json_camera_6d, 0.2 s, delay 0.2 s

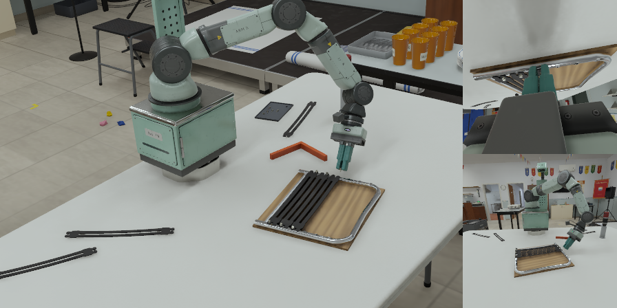R 333 37 1910, -22 97 -7, 87 17 -46, 6. Camera 1006, -8 -88 -47
{"arm": {"position": [0.333, 0.037, 1.910], "rotation": [0.435, 0.162, 0.886, 0.872, 0.167, -0.459], "gripper": 0.006}}

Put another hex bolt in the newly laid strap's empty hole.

{"arm": {"position": [0.325, 0.049, 1.904], "rotation": [0.435, 0.162, 0.886, 0.872, 0.168, -0.459], "gripper": 0.004}}
